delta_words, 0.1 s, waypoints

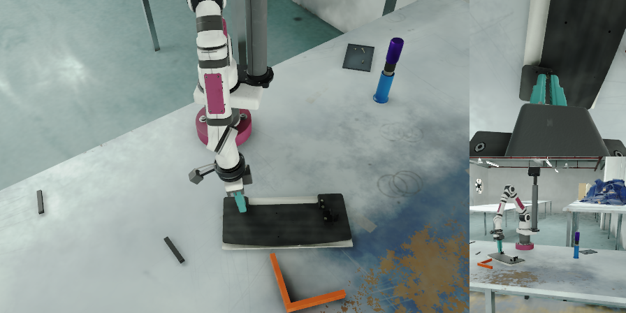R -31 817 541, 12 99 0, 8 -1 -100, 6. Camera 857, -5 76 65, 100 6 0

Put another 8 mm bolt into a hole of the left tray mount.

R down 4 tipaway 1 close 6
